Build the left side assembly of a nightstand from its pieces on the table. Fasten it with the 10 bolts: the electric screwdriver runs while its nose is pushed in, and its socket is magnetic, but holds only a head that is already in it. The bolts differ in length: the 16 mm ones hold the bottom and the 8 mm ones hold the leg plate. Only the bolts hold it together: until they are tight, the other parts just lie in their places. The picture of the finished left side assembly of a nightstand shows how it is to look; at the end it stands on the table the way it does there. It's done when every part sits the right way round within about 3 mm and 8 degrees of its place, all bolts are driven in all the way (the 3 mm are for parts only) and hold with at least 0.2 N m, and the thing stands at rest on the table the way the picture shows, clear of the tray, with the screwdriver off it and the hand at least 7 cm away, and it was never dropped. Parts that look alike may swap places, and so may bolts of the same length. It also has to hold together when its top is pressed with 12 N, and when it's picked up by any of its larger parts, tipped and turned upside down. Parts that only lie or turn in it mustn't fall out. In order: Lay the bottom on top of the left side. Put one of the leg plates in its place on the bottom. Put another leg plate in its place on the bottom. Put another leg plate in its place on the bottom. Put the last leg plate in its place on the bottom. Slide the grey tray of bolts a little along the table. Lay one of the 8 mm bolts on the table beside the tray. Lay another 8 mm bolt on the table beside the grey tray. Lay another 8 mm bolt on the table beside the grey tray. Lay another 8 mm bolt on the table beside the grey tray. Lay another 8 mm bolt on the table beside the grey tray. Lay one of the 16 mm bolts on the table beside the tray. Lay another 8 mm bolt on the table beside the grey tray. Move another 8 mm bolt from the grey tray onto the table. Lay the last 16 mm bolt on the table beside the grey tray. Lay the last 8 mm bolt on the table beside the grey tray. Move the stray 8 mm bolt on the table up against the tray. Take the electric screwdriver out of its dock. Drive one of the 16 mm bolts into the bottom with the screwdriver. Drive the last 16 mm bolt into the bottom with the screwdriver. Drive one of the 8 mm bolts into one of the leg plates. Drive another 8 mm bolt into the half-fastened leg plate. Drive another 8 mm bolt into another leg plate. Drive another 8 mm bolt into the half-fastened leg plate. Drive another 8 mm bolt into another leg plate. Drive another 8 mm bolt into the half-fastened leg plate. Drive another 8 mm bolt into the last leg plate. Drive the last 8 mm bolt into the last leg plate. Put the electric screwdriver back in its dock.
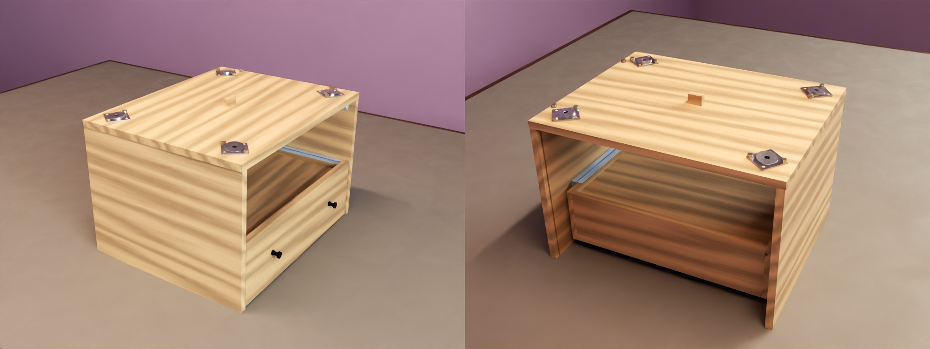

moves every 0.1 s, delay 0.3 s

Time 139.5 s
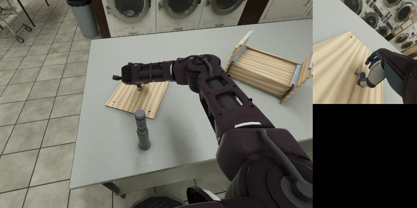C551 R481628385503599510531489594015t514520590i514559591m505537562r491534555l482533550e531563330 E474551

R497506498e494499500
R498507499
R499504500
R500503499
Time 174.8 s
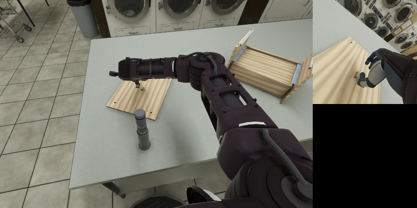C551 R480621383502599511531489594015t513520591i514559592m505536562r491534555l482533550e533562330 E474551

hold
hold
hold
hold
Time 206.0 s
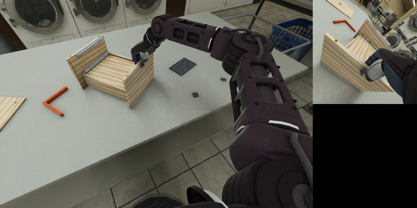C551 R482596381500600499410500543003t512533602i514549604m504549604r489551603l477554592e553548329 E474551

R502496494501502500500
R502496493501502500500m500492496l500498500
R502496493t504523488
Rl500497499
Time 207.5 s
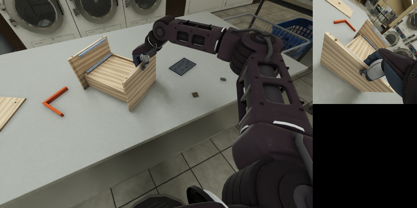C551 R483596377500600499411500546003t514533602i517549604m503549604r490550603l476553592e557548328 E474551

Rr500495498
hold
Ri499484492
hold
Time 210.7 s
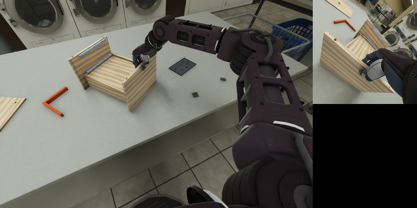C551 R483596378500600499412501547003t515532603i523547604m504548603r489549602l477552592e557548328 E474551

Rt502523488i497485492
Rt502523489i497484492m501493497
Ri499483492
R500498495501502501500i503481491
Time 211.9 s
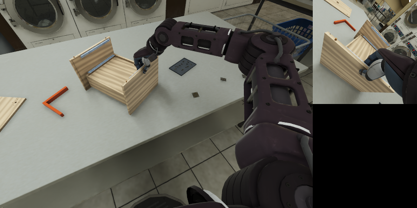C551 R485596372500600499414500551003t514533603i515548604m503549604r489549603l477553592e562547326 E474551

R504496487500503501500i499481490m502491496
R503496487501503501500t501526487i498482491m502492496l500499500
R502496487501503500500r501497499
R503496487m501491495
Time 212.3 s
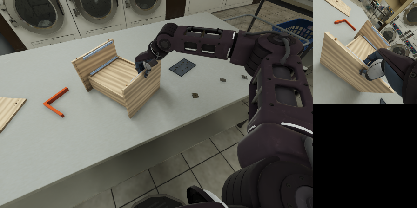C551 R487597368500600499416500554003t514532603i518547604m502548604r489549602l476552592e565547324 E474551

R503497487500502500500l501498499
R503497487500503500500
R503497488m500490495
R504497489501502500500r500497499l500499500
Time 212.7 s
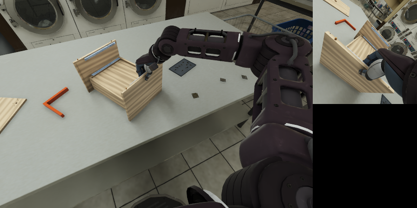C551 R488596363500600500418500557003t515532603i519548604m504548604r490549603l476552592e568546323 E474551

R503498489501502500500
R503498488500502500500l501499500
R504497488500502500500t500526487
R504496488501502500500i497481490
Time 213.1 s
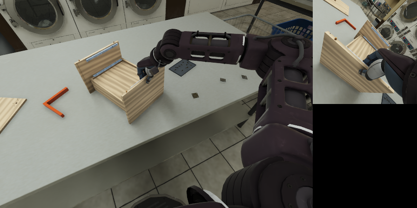C551 R489597359500600500420500560003t515532603i519548604m504548604r490549603l477553592e571547322 E474551

R503496488501502501500l500499500
R502497492
R501497496500501500500m500490494
hold
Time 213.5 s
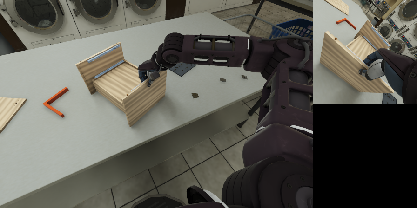C551 R490597355500600500422500562003t515532603i519548604m504548604r489549603l478553592e573547320 E474551

hold
Rm501491495
hold
Rt500521490i498484492m501493496
Rt500508497i499494498m501497499r500499500
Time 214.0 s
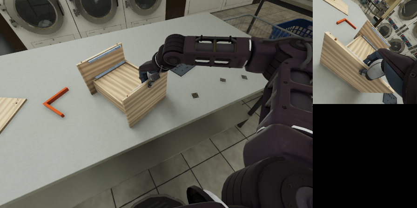C551 R491597354500600500422500563003t514532603i519548604m502548604r489549603l478553592e574547320 E474551

Rt500499500i499501500m500501500r500501500l500501500
Rt500497500i499503500m500503500r500503500l500503500
Rt500496500i500504500m499505500r500504500l501504500
Rt499487500i500513500m500509499r500510499l500509500
Rt499487500i499514500m501512500l500508500
Rt499491501i499508501m501508501r500508499l499507499
Rm501504501
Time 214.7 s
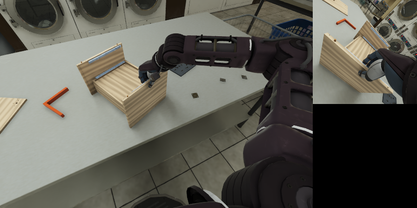C551 R491596354499600500423499563011t514528604i519552605m502552604r489552603l478555592e574547320 E474551

Ri500499500l499502500
R499500499t500496500i500503500m500504500r500505500l499504500
Rt500492500i500508500m500508500r500508500l500508500
hold
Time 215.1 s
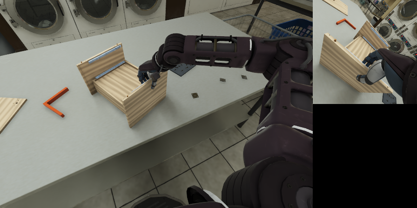C551 R491596354499600500423499563034t513516604i518563606m503562605r489562602l477564592e574547320 E474551

hold
hold
Rr500501500
Rt500497500i500503500m500504500r500504500l500503500
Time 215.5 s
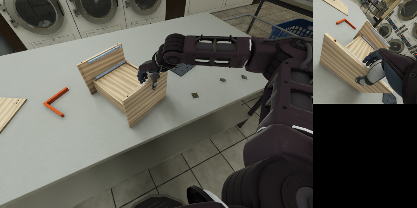C551 R491596354499600500423499563047t513510605i518570606m503569605r489569602l477572592e574547320 E474551

R500494499l500501500
R500488499t500495500i500504500m500505500r500504500l500501500
R499482498l500502499
R499478498
R500475499
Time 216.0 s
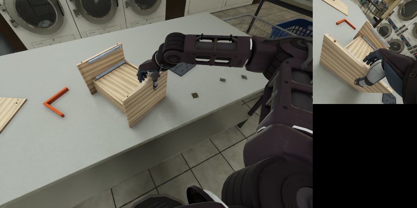C551 R491595354499600500423499563055t513506605i518573606m503574605r489574602l477574592e574547320 E474551

R500474499
R500483499
R499493499
hold
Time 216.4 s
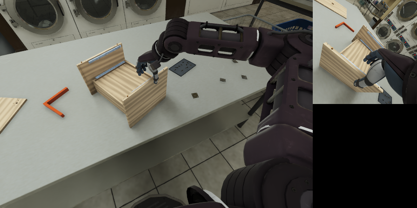C551 R491585354499600500423499563060t513503605i518575606m503576605r489576602l477577591e574544320 E474551

hold
hold
hold
hold
hold
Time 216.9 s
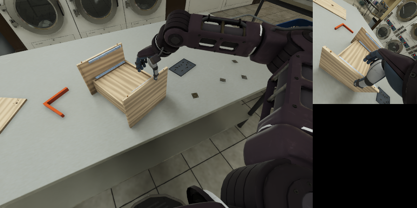C551 R491583354499600500423499563060t513503605i518575606m503576605r489576602l477577591e574542320 E474551

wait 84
R500496499
R499483499
R499473499
R499480498
hold
R499499499
hold
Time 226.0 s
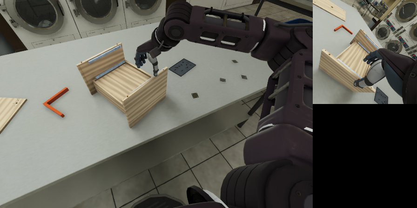C551 R491577354499600500423499563060t513503605i518575606m503576605r489576602l477577591e573540320 E474551

hold
hold
B501502501
B504509503
B507517507
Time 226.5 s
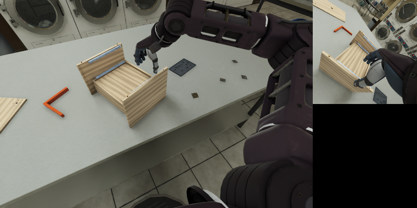C551 R491575354499600500423499563060t513503605i518575606m503576605r489576602l477577591e573540320 E474551

B511526510
B514534513
B517541516
B520548519
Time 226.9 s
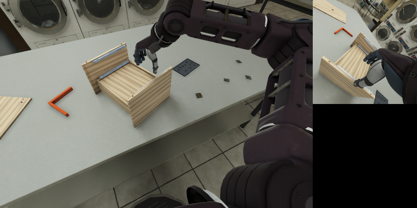C551 R490575353499600500423499563060t513503605i518575606m503576605r489576602l477577591e574540320 E474551

B522553520
B523557522
B524560523
R501499499 B526563524
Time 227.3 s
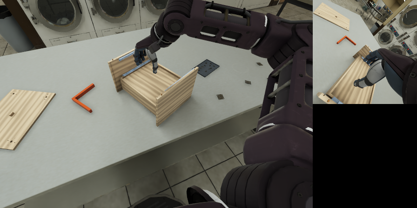C551 R490575353499600500423499563060t513503605i518575606m503576605r489576602l477577591e576539320 E474551

B526563525
B526563525
B525561524
B524559523
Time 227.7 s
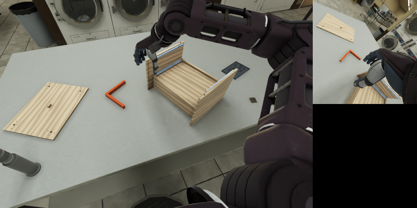C551 R491575354499600500423499563060t513503605i518575606m503576605r489576602l477577591e578540319 E474551

B522554521
B520549519
B518544517
B515536514
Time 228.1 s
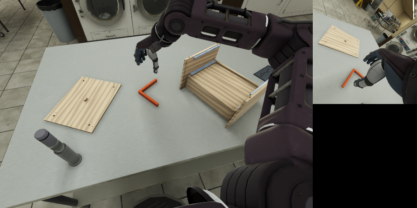C551 R491575354499600500423500563060t513503605i518575606m503576605r489576602l477577591e578540319 E474551

B512529511
B509521508
B506512505
hold
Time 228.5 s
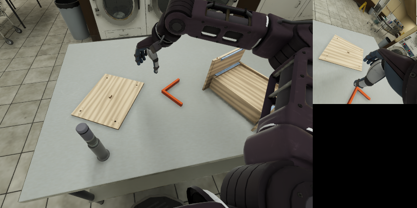C551 R491575354500600500423500563060t513503605i518575606m503576605r489576602l477577591e576540320 E474551

hold
hold
hold
hold
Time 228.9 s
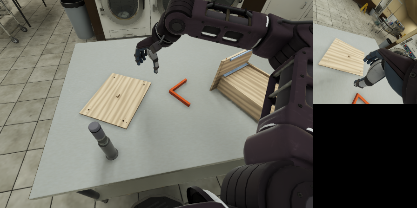C551 R491575354499600500423500563060t513503605i518575606m503576605r489576602l477577591e574540320 E474551

hold
hold
hold
hold
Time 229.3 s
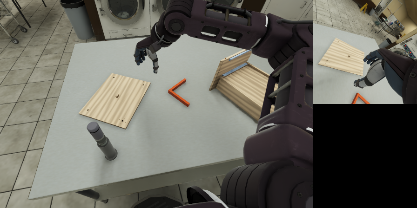C551 R491575354499600500423499563060t513503605i518575606m503576605r489576602l477577591e573540320 E474551

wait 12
Rt500498500i499503500m500494499r500499500
Rt500494500i498507500m500481492r500483496l500495502
Rt500490499i496511499m501465474r501467483l503473499
Rt500489499i496510498m502469462r502463464l506456482
Rm501483469r502477462l504464462
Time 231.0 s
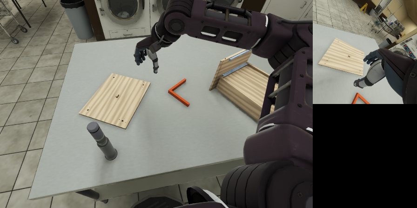C551 R491575354499600500423499563060t513502605i518576606m503575605r489575602l477577591e573540320 E474551

Rl502484464
Rm501499495r501499491l500499481
Rl500502493
Rm500500499r500500498l500501497
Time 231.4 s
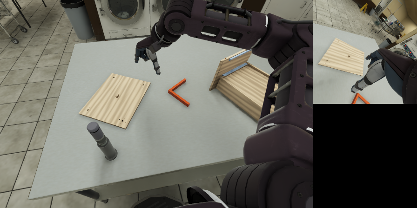C551 R491575354499600500423499563059t513490604i513588604m505537568r491535568l482533572e573540320 E474551

Rr500500497l500501497
R496504501500499500500t500507501i499494501
R486517507501497501500t500512498i499488494
R477529512501494501500t500515491i500488491
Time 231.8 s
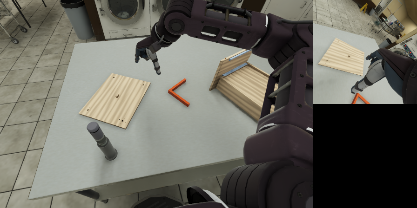C551 R491575354499600500423499563060t513490603i513588604m505537563r492534558l482533551e573540320 E474551

R473535514501493501500t500513487i501491487
R472535515501493502500t500510489i501492490
R471535515501493502500t501510494i501490495
R472536514502493502500t501510498i501490498
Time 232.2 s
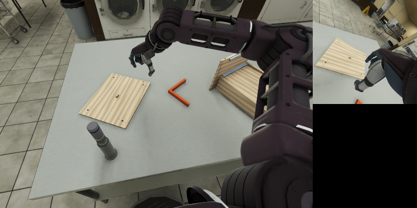C551 R484583357498600501419498559037t513505599i513573599m505537563r492534556l482533550e569542322 E474551

R472536514502493502500t501511500i501491500e473517509
R472536515502494502500t500505499i501495498m500500499r500500499l500500499
R472536515502494503500t500510496i501490495m500500497r500500497l500500498
R472536514501493503500t502516493i503484492l501500498
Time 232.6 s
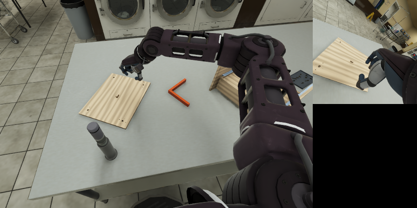C551 R473598364496600501414496550019t514517591i514561592m505537563r492534556l482533550e559549327 E474551

R472535515502493502500t502516493i503485493m500500497r500500497l501501498
R473534515502493502500t502512496i502490497m500500497r500500498l501501498
R475534514502493502500t499490504i498509505m501500500r500500499l501500500
R478532512502494502500i498509506m500500504r500501503l500500501
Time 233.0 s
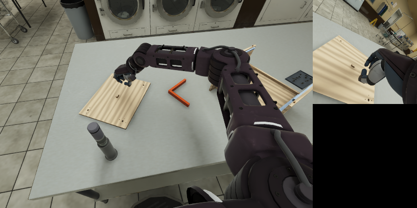C551 R461614370493600501409493541000t515532586i517547585m505537560r492534553l482533548e545558330 E474551

R486528506t499490504i498509505l499499502
R493521500i498504502r500500502
R498511499r500499501l500500501
Rl500500501
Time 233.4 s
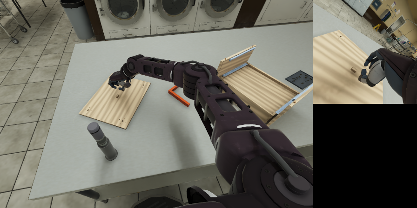C551 R452628376490600502406490533005t515527589i516552590m505536561r492534554l483534548e530569328 E474551

hold
hold
hold
Rl501500501
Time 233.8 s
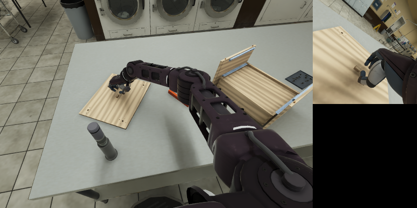C551 R451632376490599503406490533009t514524590i515555591m505537562r492533555l482533549e526573327 E474551

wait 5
R499499498
R498501495
R498504492
R498507492
R498507494
R498507496
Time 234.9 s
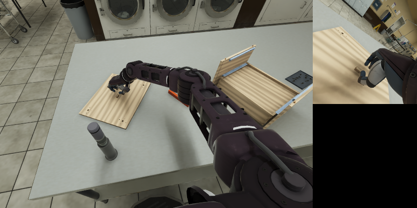C551 R450633375490599503406490533009t514524590i515555591m505537562r492533555l482533550e526573327 E474551

R499507498
R499505499
hold
hold
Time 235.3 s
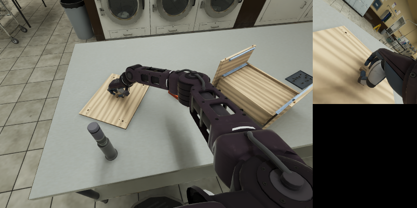C551 R450636373490599503406490533009t514524590i515555591m505537562r492533555l482533550e526575327 E474551

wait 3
R500500499
R500501499
R500502499
R500503499
R500503498
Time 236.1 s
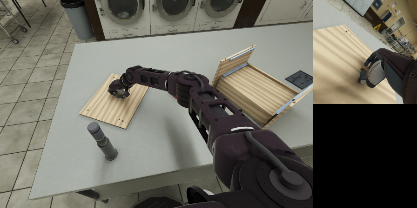C551 R450637374490599503406490533009t514524590i515555591m505537562r492533555l482533550e525576326 E474551

R500499499
hold
R499499499
hold
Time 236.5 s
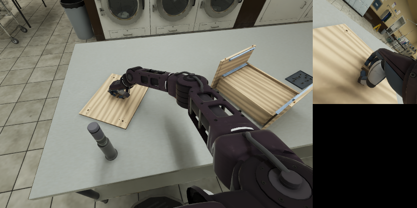C551 R450638374490599503406489533009t514524590i515555591m505537562r492533555l482533550e525576326 E474551

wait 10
R500501499
R500502499t500504500i500495500
hold
Ri501495500
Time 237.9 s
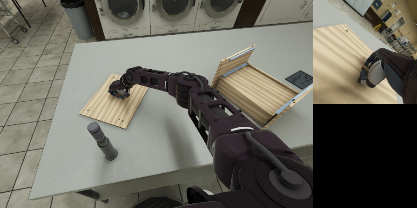C551 R450638374490599503406490533009t514524590i515555591m505537562r492533555l482533550e525576326 E474551

Rt500502501i500495500
Ri500495500
Rt500501501i500495500
Rt501500499i501497498
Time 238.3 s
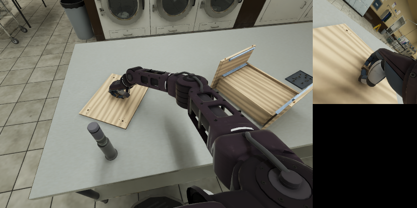C551 R450638374490599503406490533003t514528590i515550592m505537562r492533555l482533550e525577326 E474551

R501502498t501506496i502492494m500500498r500500498l500500498
R501502498t502512493i503487491m500500497
R501502498t502512494i503486491r500500497l500500498
Rt502514493i503485490m500500497l500500498
Ri503484490r500500498
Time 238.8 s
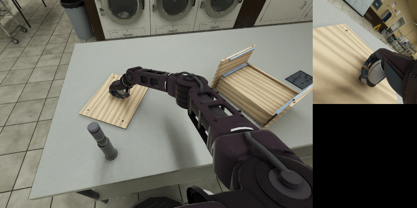C551 R450638374490599503406490533000t515530589i516547591m505537562r492533555l482533550e525577326 E474551

R500503499m500500497r500500498l501500498
Rr500500498
Rm500500497r500500498l500500498
Rr500500498l500500498
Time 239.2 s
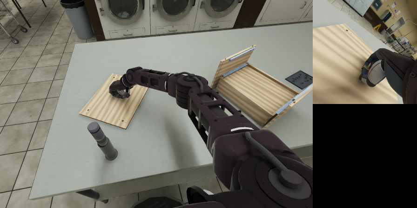C551 R450638374490599503406489533000t515530589i516547591m505537558r492533552l482533547e525577326 E474551

R501503498m500500498r500501498
Rm500501498l500501499
Rl500501499
Rr499501499
Rl500501499
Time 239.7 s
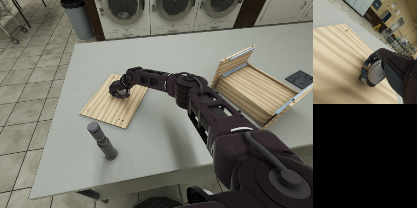C551 R450638374490599503406489533000t515530589i516546592m505537554r492533549l483533544e525577326 E474551

hold
Rr500501499
Rl500501500
Rr500501499
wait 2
Re495538481
hold
R503502500t502516491i503484489
R504500501t502516491
